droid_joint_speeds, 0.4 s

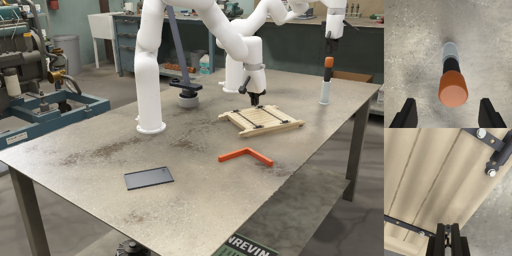R joints 48 12 4 132 5 31 140, 350 47 75, 2 11 -99, -100 5 -1, 6. L joints 106 -58 -75 100 -56 97 -149, 556 384 271, 0 0 -100, -2 -100 0, 62. Camera 1088 -1303 596, -58 71 -39, 78 62 -3

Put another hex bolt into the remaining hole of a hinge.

[0.00, 0.04, 0.00, 0.02, 0.00, -0.06, -0.01, 1.00, 0.00, 0.00, 0.00, 0.00, 0.00, 0.00, 0.00, 0.30]
